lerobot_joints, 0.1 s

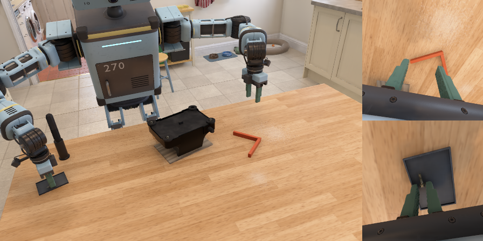R joints 94 63 -103 97 78 -63 112, 450 -391 782, 0 1 -100, -97 -26 0, 15. L joints 95 82 -78 103 -93 87 -59, 418 499 952, 0 1 -100, 98 18 0, 51. Torso joints 453. Base. Camera 1402 -84 1550, -82 21 -53, 29 95 -7
{"right_j1.pos": 93.9, "right_j2.pos": 63.1, "right_j3.pos": -102.6, "right_j4.pos": 97.0, "right_j5.pos": 78.1, "right_j6.pos": -63.4, "right_j7.pos": 112.4, "right_grip.pos": 13, "left_j1.pos": 95.4, "left_j2.pos": 82.0, "left_j3.pos": -77.9, "left_j4.pos": 102.8, "left_j5.pos": -92.9, "left_j6.pos": 87.2, "left_j7.pos": -59.2, "left_grip.pos": 47, "t1.pos": 453.1, "forward.pos": 0.0, "left.pos": 0.0, "turn_left.pos": 0.0}

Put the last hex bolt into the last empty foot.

{"right_j1.pos": 93.6, "right_j2.pos": 62.8, "right_j3.pos": -102.7, "right_j4.pos": 96.8, "right_j5.pos": 77.8, "right_j6.pos": -63.1, "right_j7.pos": 112.6, "right_grip.pos": 13, "left_j1.pos": 95.3, "left_j2.pos": 82.2, "left_j3.pos": -77.9, "left_j4.pos": 103.1, "left_j5.pos": -93.0, "left_j6.pos": 86.8, "left_j7.pos": -59.1, "left_grip.pos": 47, "t1.pos": 453.2, "forward.pos": 0.0, "left.pos": 0.0, "turn_left.pos": 0.0}
